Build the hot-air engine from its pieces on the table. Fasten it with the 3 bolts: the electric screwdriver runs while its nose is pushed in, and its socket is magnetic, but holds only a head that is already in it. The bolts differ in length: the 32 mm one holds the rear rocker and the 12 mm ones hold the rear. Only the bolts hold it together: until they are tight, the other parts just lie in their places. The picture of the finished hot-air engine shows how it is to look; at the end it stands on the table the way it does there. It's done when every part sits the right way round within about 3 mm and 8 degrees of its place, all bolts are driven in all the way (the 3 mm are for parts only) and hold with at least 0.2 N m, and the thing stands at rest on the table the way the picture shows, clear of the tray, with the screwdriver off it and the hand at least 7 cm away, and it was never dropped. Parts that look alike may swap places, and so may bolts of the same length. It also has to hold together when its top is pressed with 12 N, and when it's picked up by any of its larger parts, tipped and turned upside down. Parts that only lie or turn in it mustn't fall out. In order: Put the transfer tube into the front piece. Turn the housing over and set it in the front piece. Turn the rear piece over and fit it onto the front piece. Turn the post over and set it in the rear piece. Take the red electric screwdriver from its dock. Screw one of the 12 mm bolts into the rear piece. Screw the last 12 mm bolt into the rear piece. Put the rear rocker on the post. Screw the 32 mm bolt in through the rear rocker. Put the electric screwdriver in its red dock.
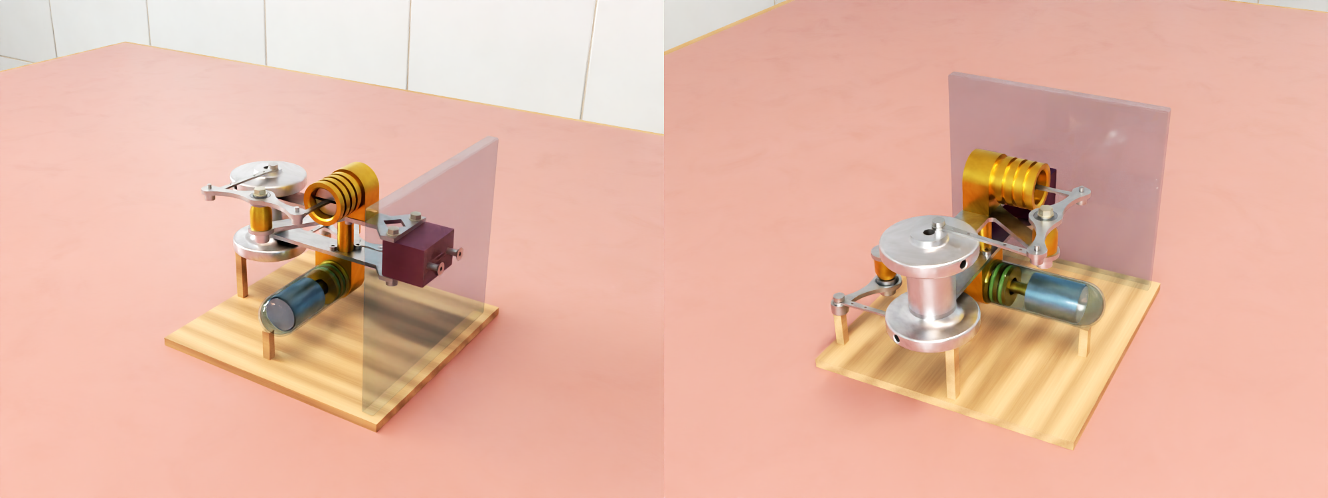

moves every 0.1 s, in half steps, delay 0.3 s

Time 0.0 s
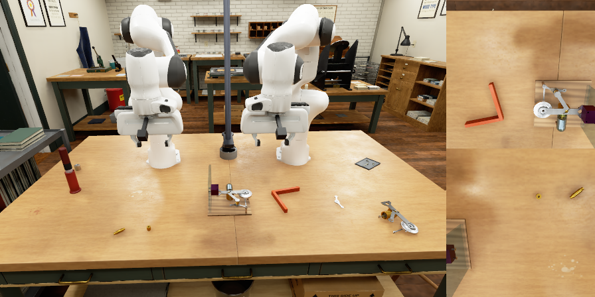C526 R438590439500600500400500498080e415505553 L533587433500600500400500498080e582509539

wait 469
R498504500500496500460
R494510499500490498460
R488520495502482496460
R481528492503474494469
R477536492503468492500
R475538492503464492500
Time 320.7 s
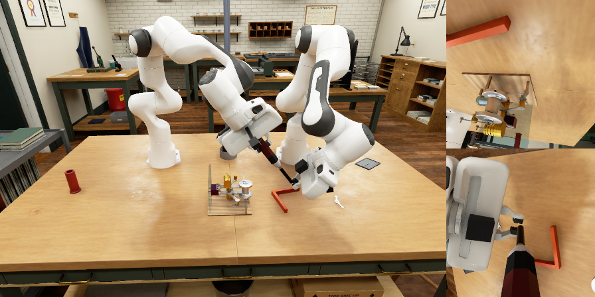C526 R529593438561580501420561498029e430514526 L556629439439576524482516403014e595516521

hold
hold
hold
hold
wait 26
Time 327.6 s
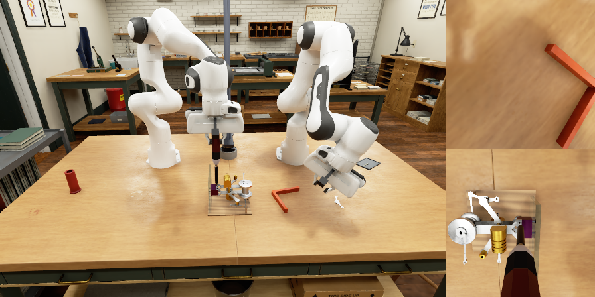C526 R488599462499600500400499498029e422506553 L587642451467593514437467571034e598512529

L515510507486536499500
L515510509488538499500
L517510509488536499500
L515510507488536499500
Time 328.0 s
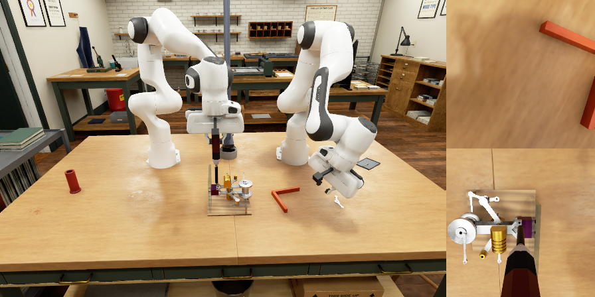C526 R488599462499600500400499498029e422506553 L589644453470595513456475586034e599512530

L515510509488536499500
L515510509488538497500
L515510509488538497500
L515512507488538499500
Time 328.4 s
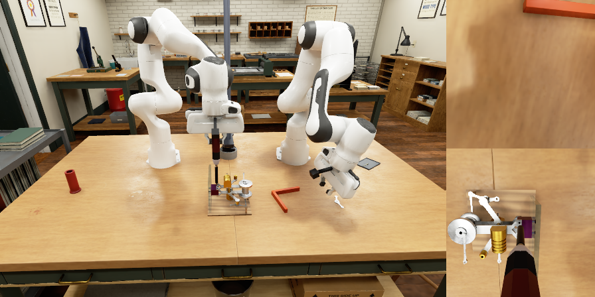C526 R488599462499600500400499498029e422506553 L593646455474596512484484598034e599512529

L517512509488538499500
L517512509490538497500
L515510509490536497500
L515510509492536497500
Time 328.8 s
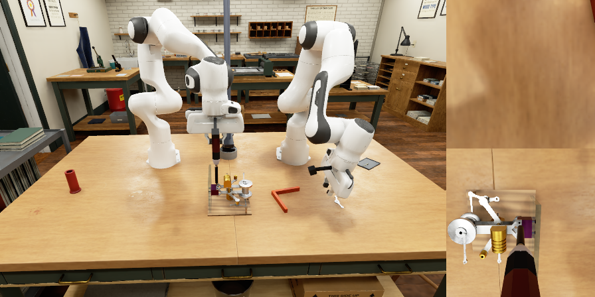C526 R488599462499600500400499498029e422506553 L596649456478597509513493599034e600512529

L515510509492538497500
L515510509492538497500
L515510509492538497500
L515510507492538497500
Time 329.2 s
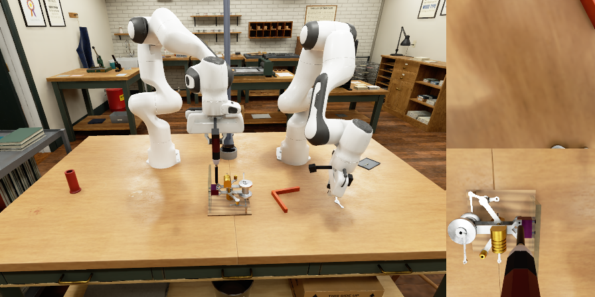C526 R488599462499600500400499498029e422506553 L599650458482598509536498593034e601512529

L515512509492538497500
L517510509492538497500
L515510509492538497500
L515510507494538497500
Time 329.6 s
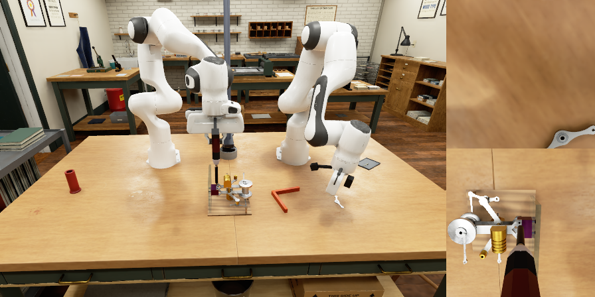C526 R488599462499600500400499498029e422506553 L602653460487599507563503577034e602513529

L515512509494540497500
L515512511496540496500
L515510511496538496500
L515510509496538496500
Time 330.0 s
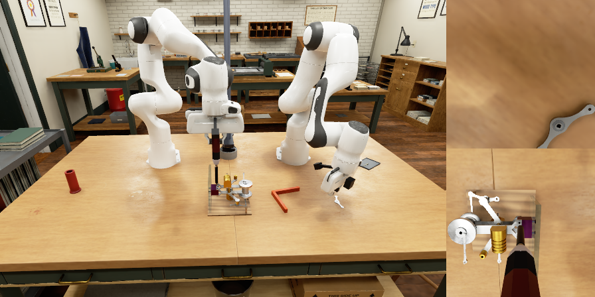C526 R488599462499600500400499498029e422506553 L606655461491599505583505555034e604513528

L517510509495538494500
L515512509495538494500
L515512509496538496500
L515512507496536496500
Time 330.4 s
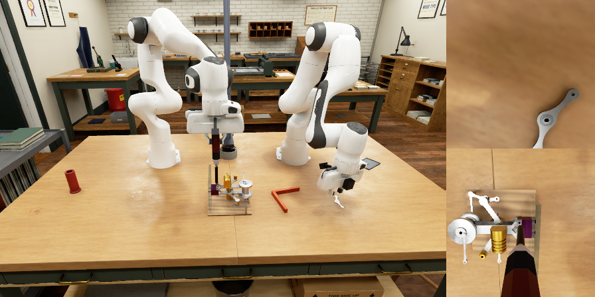C526 R488599462499600500400499498029e422506553 L609657463495600504596503529034e606514528

L513510507496532496500
L508506505498528496500
L508504503498522498500
L506502501498514498500
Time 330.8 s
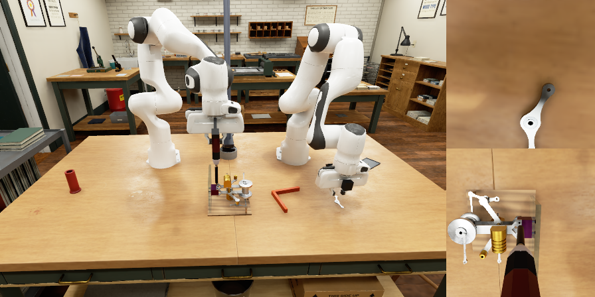C526 R488599462499600500400499498029e422506553 L611659465498600502600502507034e608515526

L504504504498508498500
hold
hold
hold
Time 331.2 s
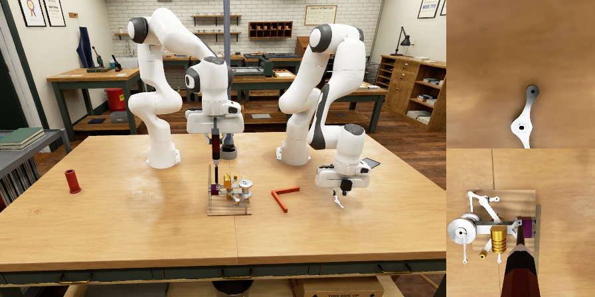C526 R488599462499600500400499498029e422506553 L613660465500600500600500494034e609515526

hold
hold
hold
hold
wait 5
